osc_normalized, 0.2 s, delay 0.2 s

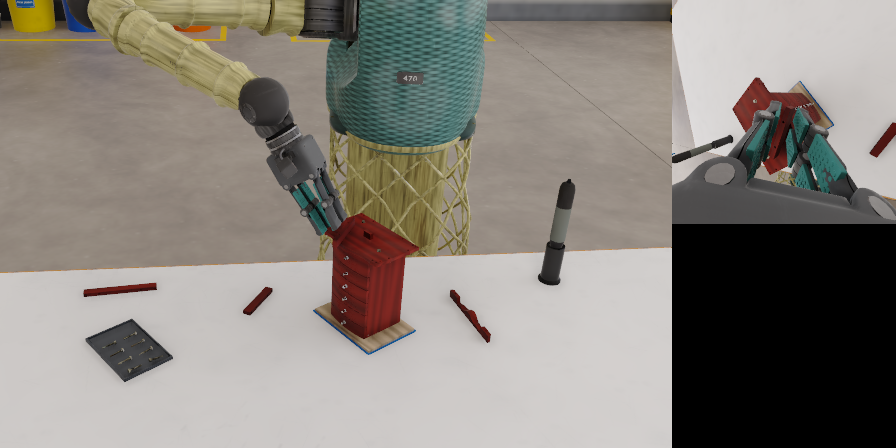R 693 -152 238, 17 51 -84, -26 -80 -54, 20. Base. Camera 1823 -92 854, -87 -4 -49, -6 100 3

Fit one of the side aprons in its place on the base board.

[-0.030, 0.030, -0.003, -0.216, 0.068, 0.003, 0.65, 0.000, 0.000, 0.000]
